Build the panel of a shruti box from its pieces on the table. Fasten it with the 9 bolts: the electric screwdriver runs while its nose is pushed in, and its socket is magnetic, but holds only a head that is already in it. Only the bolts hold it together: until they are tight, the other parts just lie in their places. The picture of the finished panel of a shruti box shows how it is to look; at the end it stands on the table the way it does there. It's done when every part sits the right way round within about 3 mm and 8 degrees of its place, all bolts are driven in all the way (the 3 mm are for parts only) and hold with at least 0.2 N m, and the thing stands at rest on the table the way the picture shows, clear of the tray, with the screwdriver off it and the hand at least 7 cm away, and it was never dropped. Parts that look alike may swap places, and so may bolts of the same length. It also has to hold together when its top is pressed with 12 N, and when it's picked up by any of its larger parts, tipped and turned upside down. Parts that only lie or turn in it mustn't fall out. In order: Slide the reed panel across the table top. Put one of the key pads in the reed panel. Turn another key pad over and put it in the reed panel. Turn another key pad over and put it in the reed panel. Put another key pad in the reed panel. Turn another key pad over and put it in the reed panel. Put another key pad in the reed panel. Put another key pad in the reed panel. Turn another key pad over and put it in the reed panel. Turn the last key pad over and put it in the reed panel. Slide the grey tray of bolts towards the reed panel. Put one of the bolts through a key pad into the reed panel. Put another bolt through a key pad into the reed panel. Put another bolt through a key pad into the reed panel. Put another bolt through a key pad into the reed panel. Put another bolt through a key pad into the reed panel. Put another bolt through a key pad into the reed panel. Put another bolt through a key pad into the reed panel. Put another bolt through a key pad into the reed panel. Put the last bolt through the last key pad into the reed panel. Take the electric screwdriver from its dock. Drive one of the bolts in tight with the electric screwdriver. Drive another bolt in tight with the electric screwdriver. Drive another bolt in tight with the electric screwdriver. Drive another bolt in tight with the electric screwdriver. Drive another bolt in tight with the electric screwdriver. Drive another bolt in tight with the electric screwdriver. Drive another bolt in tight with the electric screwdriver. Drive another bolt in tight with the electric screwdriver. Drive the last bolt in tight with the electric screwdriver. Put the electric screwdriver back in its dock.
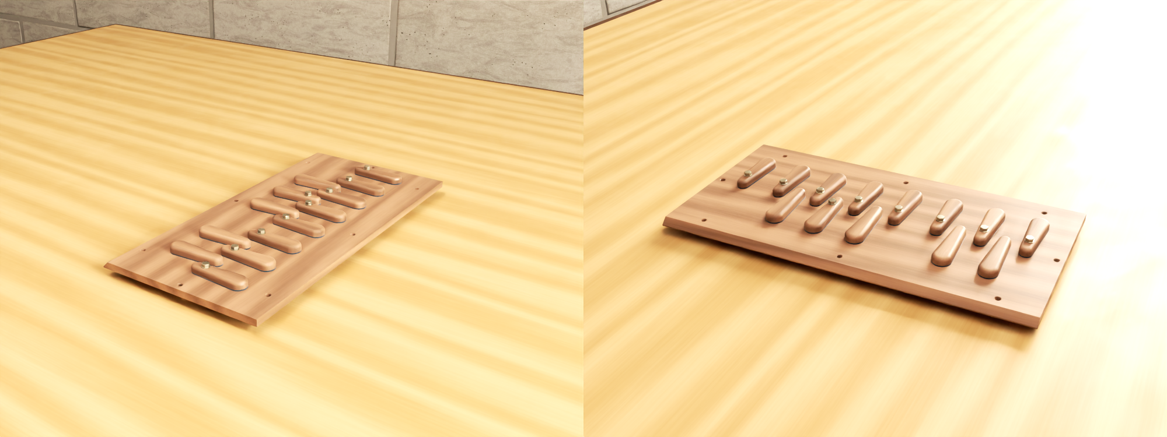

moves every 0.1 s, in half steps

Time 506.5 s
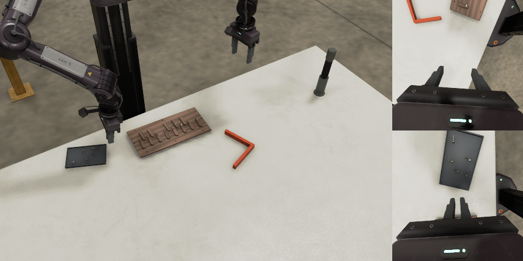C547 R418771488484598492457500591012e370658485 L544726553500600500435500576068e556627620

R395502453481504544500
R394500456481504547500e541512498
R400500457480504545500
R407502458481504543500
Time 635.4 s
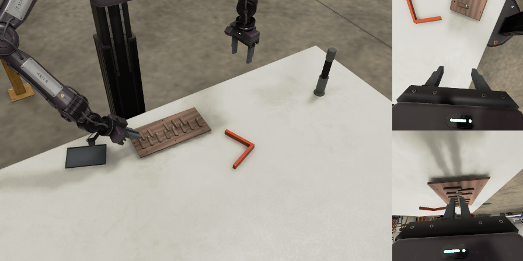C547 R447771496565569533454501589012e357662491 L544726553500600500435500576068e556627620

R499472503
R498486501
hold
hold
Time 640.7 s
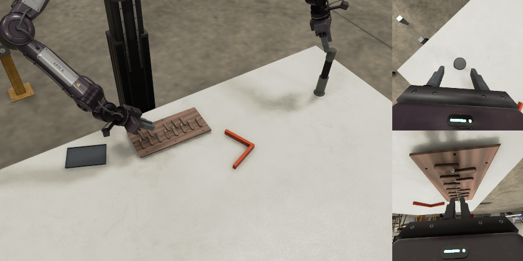C547 R459767503564569533454500589012e368660498 L632728573539591486467500406064e566631639

hold
L496498502
hold
hold
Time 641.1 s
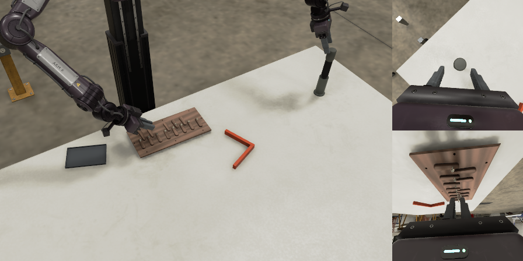C547 R459767503565569533454500589012e368660498 L632728573540591486467500406064e566631638

hold
hold
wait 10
L499502498
L505512493497498499500
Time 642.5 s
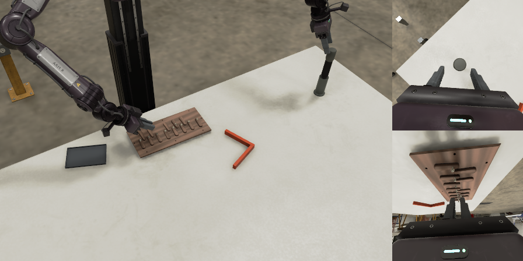C547 R459767503565569533454500589012e368660498 L633729573540591486467500406064e566631638

L513524489
L514530489
L515532490
L513532494
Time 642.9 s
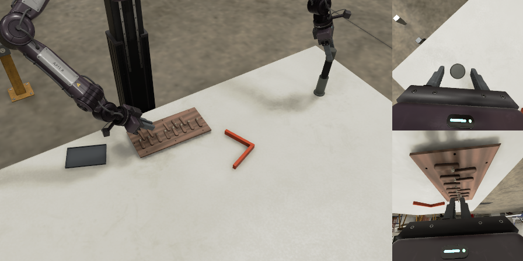C547 R459767503564569533454500589012e368660498 L636734571540591485468499405064e568634631

L510528497
L508522498
L504514498
hold
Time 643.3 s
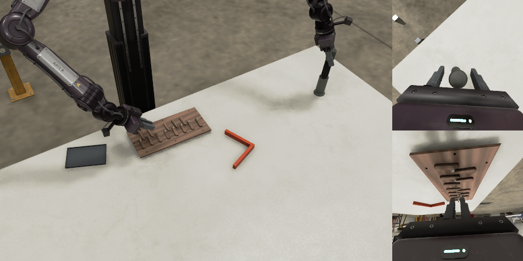C547 R459767503565569533454500589012e368660498 L639741570540591486468499405064e568636626

L497498499
L498496501500500500460
L496498502500500500460
L498498501500500500460
hold
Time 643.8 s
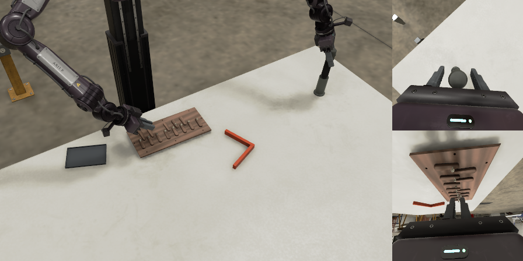C547 R459767503565569533454500589012e368660498 L639742569540591486467499405059e568636626

hold
L496496502499500498460
L496496502499500498463
hold
L496496500
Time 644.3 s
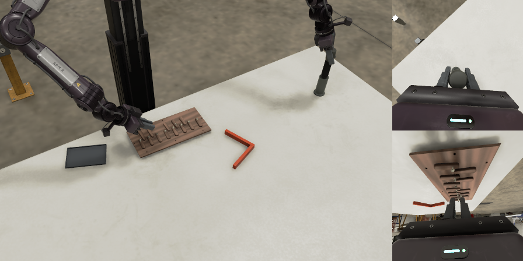C547 R460767503564569533454500589012e368660498 L639741570540590486467499405034e568636626

hold
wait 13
L497490499
L497482499
L497468499
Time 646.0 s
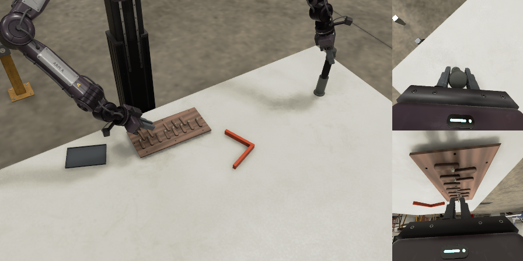C547 R460767503564569533454500589012e368660498 L639740569540590485467499405034e568636627

L496458502
L495442504
L496428502
L496422502
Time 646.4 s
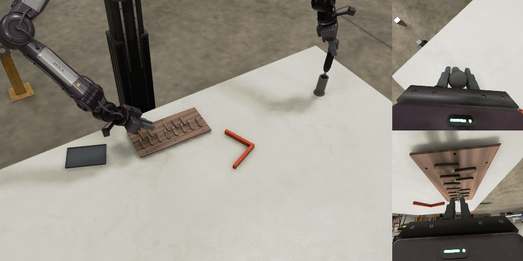C547 R459767503565569533454500589012e368660498 L639729569540590485467499405034e568632632

L496420502
L497430499e499480507
L497448499
L498468501
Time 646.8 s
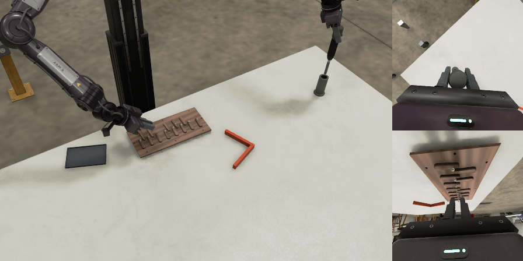C547 R460767503565569533454500589012e368659498 L639715569540590485467499405034e567629636

hold
hold
hold
hold
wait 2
